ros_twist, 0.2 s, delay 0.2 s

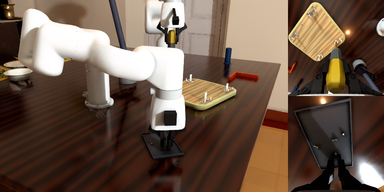R 477 -537 31, 0 0 -100, 84 54 0, 8. L 289 -86 269, 1 -1 -100, -85 -53 -1, 31. Camera 766 -1201 454, -45 82 -35, 88 48 0

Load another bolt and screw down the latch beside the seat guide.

right_twist: {linear: {x: -0.002, y: 0.003, z: -0.012}, angular: {x: 0.00, y: 0.00, z: 0.00}}
right_gripper: {position: 0.009}
left_twist: {linear: {x: 0.000, y: 0.000, z: 0.000}, angular: {x: 0.00, y: 0.00, z: 0.00}}
left_gripper: {position: 0.000}
